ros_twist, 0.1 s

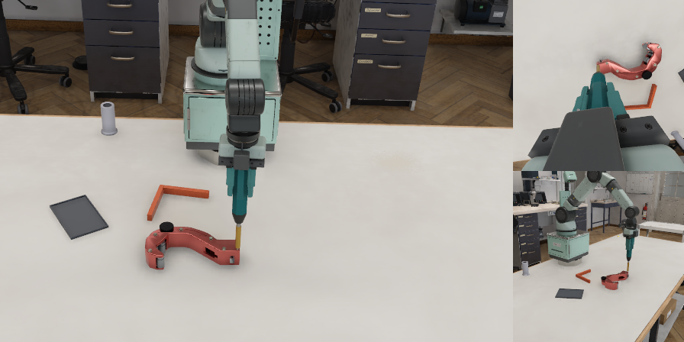R 502 15 215, 1 0 -100, -7 -100 0, 32. Camera 1730 -38 1091, -83 6 -56, 4 100 5

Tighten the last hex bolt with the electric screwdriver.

twist: {linear: {x: -0.006, y: -0.003, z: -0.007}, angular: {x: 0.00, y: 0.00, z: 0.00}}
gripper: {position: 0.000}
